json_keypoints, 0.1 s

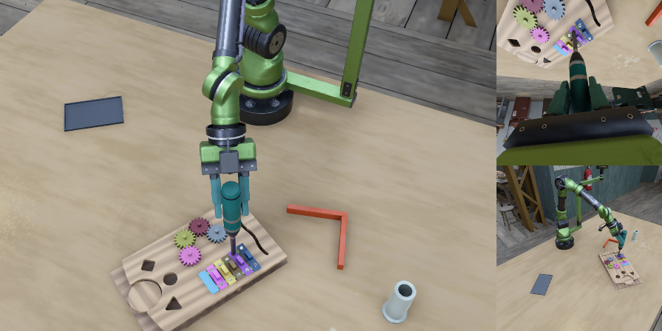R 453 141 196, 50 29 -81, -52 85 -1, 37. Camera 936 397 993, -57 -26 -78, -42 91 0
{"arm": {"points": [392.4, 105.4, 293.1, 467.7, 116.5, 196.1, 438.2, 164.8, 195.3]}}

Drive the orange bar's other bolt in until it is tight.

{"arm": {"points": [386.7, 115.2, 293.1, 455.8, 131.7, 195.8, 447.9, 150.3, 195.5]}}
